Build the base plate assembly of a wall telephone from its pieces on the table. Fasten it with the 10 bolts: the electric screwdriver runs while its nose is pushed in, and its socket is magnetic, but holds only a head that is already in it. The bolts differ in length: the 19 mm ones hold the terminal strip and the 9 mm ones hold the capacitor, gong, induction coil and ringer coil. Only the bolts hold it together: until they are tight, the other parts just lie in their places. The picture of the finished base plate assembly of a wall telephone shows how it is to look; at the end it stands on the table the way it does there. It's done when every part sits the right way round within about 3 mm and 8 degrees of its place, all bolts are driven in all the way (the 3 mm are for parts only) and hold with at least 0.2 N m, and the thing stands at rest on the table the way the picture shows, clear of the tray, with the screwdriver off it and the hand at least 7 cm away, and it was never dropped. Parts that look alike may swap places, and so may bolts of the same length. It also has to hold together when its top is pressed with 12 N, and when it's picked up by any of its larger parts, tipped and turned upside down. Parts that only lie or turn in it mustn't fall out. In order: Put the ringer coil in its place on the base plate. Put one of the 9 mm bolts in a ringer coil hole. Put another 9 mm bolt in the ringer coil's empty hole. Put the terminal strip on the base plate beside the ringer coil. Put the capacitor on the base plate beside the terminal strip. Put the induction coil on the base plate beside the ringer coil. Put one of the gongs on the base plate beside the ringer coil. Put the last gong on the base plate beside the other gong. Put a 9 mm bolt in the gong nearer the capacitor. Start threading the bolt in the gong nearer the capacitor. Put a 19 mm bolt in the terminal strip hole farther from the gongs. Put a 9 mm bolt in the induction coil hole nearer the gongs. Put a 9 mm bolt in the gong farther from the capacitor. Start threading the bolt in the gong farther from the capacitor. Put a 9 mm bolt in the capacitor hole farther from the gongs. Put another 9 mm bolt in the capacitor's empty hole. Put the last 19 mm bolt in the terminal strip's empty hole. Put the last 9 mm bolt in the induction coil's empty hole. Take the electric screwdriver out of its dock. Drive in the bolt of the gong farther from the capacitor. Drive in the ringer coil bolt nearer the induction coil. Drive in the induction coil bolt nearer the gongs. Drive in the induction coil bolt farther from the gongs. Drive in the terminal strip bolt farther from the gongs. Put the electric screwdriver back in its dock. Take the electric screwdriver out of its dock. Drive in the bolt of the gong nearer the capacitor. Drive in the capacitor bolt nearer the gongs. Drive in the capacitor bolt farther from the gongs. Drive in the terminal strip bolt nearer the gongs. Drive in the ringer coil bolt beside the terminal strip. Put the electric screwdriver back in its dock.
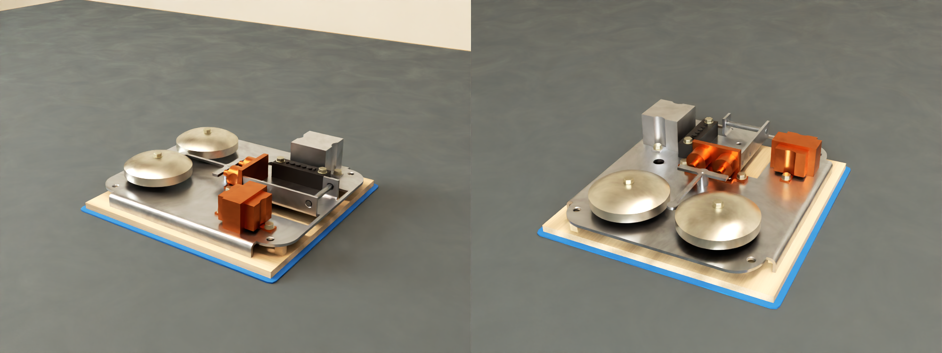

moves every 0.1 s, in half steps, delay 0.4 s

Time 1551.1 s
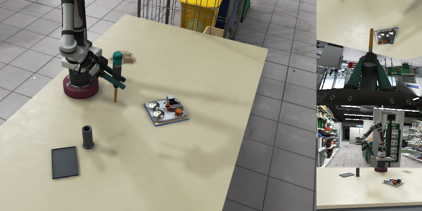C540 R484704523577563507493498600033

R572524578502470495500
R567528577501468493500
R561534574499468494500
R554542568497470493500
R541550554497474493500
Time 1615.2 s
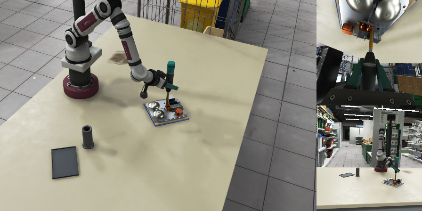C540 R536738568564559549438502578033

R498504501
R499504503
hold
R501506502
hold
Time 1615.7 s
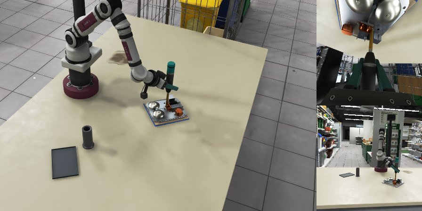C540 R536738568564560549438501578033

R501506502
R501508502
hold
hold
hold
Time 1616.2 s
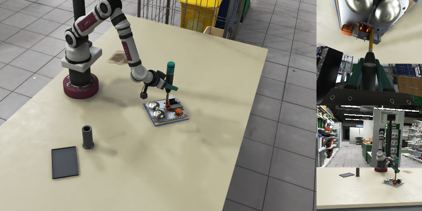C540 R535739569564560549438502578033

hold
R500504500
hold
hold
hold
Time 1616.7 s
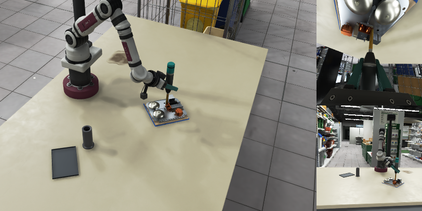C540 R535739569564560549438502578033

R501504502
hold
R500504500
R502506499
hold
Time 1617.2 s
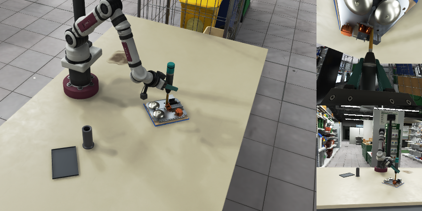C540 R535739569564559549438502578033

hold
hold
hold
R501504502
hold
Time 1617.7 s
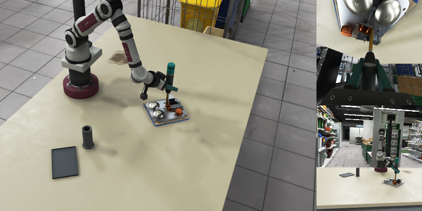C540 R536740569563560549438501578033

R501504502
R501506502
hold
hold
hold
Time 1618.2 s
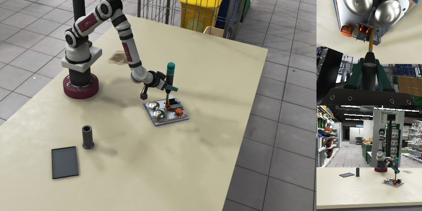C540 R535740569563560549438501578033

hold
hold
hold
R503506501
hold
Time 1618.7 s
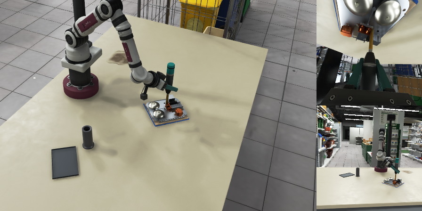C540 R535740569563560550437502578033

hold
R500504500
hold
hold
hold
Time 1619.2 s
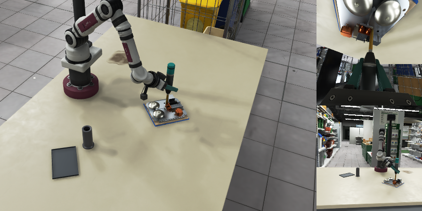C540 R536740569563560549438501578033

R501502502
R500498500
R500496500
R500496500
R500496500
R500494500
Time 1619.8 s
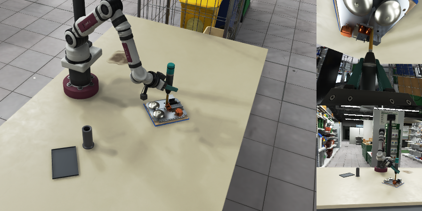C540 R535740569564560549438501578033

hold
hold
hold
hold
hold
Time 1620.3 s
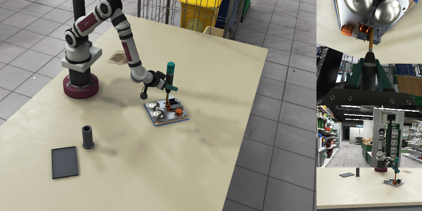C540 R535739569564560549438502578033

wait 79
R500496500
R500484500
R498470501
R500454500
R501438497
R493426484502500499500
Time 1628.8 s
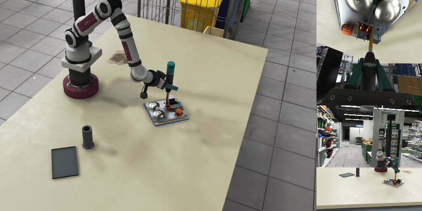C540 R535738569564559549438502578033

R477422469
R458430455
R443440445
R436452439501502502500
R434464435
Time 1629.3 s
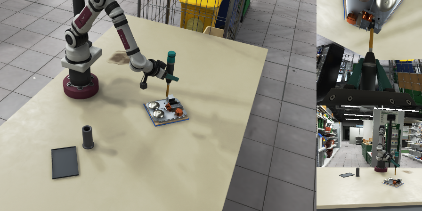C540 R534722566564559549439501579033

R430472435
R424476433
R422478434
R423480436501500502500
R424482437
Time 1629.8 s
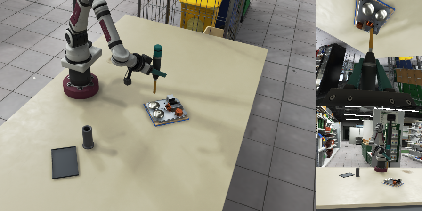C540 R517708550565559548439501580033

R425484439501502502500
R424486437501504502500
R422488434500504500500
R423490436500504500500
R423490440500504500500
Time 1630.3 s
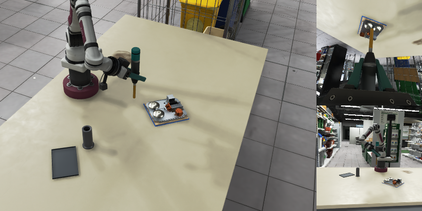C540 R496702533565559548440500580033

R418496444500506500500
R416506448498508501500
R421520450498510501500
R428534451498512501500
R444550462498512501500
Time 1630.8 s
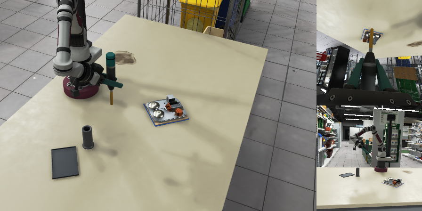C540 R475699516567558546443500582033

R462560473498508501500
R478558486498504501500
R491548495
R497534499
R500522500
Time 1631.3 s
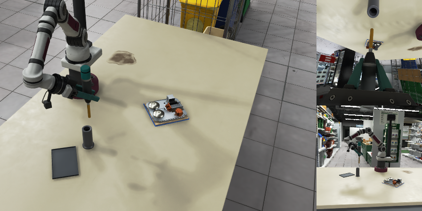C540 R456708504571559539451501587033

R500512500
hold
hold
hold
hold
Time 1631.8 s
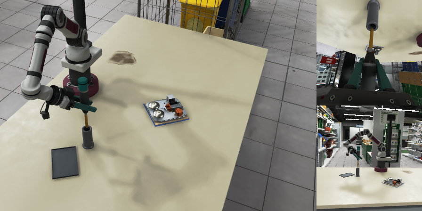C540 R454718503571559538452501588033

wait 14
R500504500
R500514500
R500534500
R500550500
R499560498
R499560498
R497550499
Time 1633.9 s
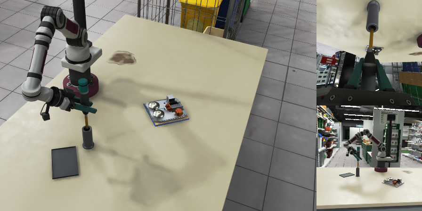C540 R454719502571559538452501588033

R497538499
R497528499
R498520501
R500514500
R500512500
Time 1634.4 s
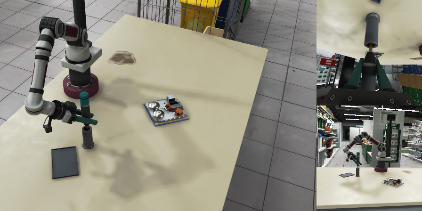C540 R454735502572558538452501588033

R499508498
R499506498
hold
hold
R500502500
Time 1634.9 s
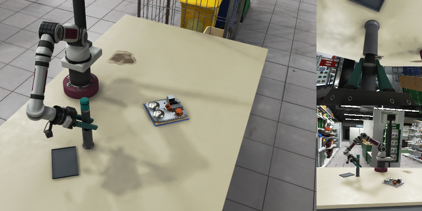C540 R454741502571559538452501588033

hold
hold
hold
hold
R500502500500500500521
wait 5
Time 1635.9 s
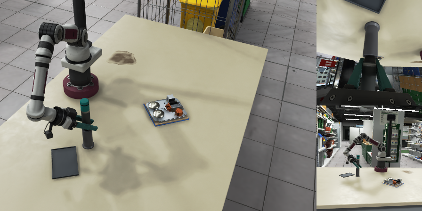C540 R454742502571559538452501588033

R497500499
R491494495
R482488488
R468482481
R459476477
R456472476
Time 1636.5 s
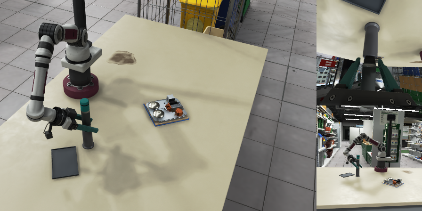C540 R453742502571559538452501588054

R455470478
R462470484
R471472489
R479478492
R488484492
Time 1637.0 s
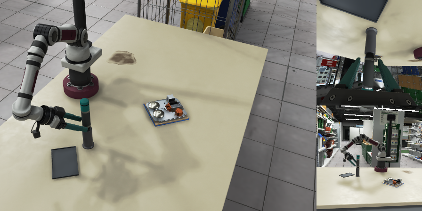C540 R443736496571559538452501588054

R494492496500500500500
hold
hold
hold
hold
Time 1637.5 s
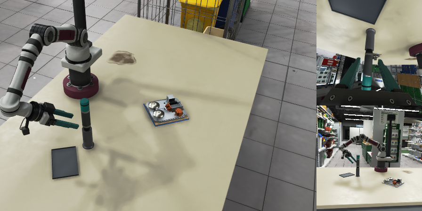C540 R437730494571559538452501588054

hold
hold
hold
hold
hold
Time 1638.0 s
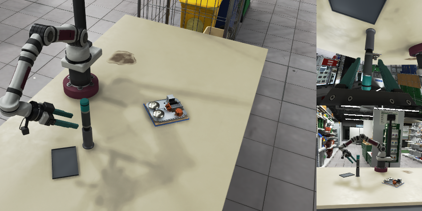C540 R437730494571559537452502588054

hold
hold
hold
hold
hold
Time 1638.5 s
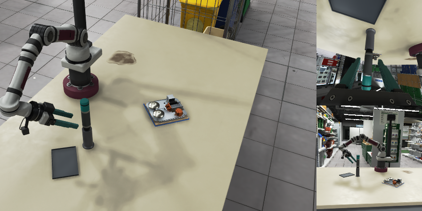C540 R437730494571559537452502588054

done
